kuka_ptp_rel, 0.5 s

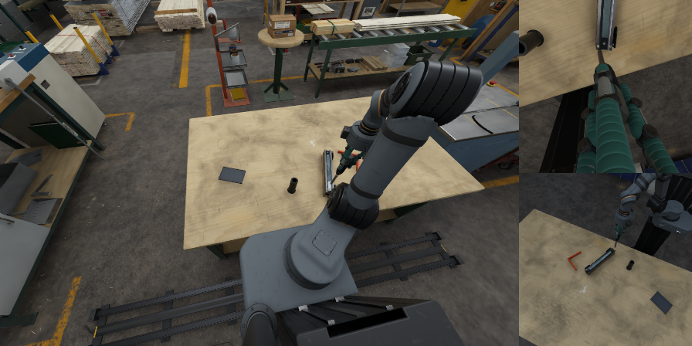R joints 53 -19 11 123 -14 53 -75, 390 -289 286, 1 -1 -100, 44 -90 1, 31. Torso joints 823. Base. Camera 10 156 885, 55 -10 -83, -18 -98 0

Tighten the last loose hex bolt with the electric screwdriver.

PTP_REL {A1 -0.06, A2 0.15, A3 2.85, A4 3.07, A5 2.00, A6 -7.02, A7 1.97}
GRIP(0.0)
